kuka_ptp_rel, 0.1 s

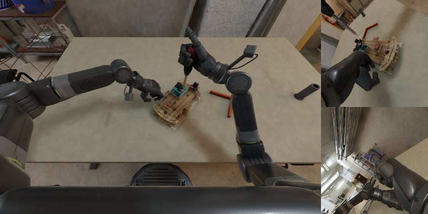R joints 22 20 -10 118 81 -45 52, 456 -44 334, -8 99 9, 99 8 9, 0, tips 67 94 79, 22 34 73, 5 29 63, -11 28 64, -30 56 80. L joints 73 37 -85 99 85 -51 -22, 447 38 77, 1 0 -100, -18 98 0, 4, tips 18 -33 106, 18 -61 107, 7 -43 74, -10 -41 66, -22 -39 59. Torso joints 275. Base. Head 0 55. Camera 90 0 591, 53 0 -85, 0 -100 0

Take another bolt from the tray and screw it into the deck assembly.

R: PTP_REL {A1 -2.71, A2 -0.19, A3 -0.58, A4 4.45, A5 -3.64, A6 0.27, A7 3.06}
L: PTP_REL {A1 -0.01, A2 -0.01, A3 0.01, A4 -0.04, A5 0.03, A6 0.00, A7 -0.05}
L: GRIP(4.0)
